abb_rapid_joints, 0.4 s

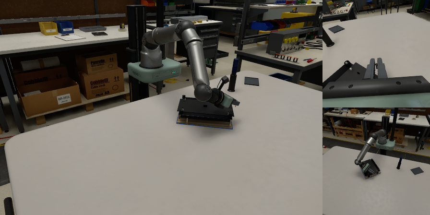R joints 3 68 -20 68 85 87 46, 707 42 94, 16 90 -40, 98 -18 -1, 6. Torso joints 494. Base. Camera 1289 -843 576, -71 53 -46, 59 80 1
MoveAbsJ [3.3,67.5,-20.0,67.5,85.4,87.0,46.2], vmax, fine, tool0;
g_MoveTo 6.0;
Set_torso [494.3];
Set_base [0.0,0.0,0.0];

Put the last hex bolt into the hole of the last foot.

MoveAbsJ [3.2,67.5,-20.0,67.6,85.4,86.9,46.2], vmax, fine, tool0;
g_MoveTo 0.0;
Set_base [-0.9,-61.9,0.1];
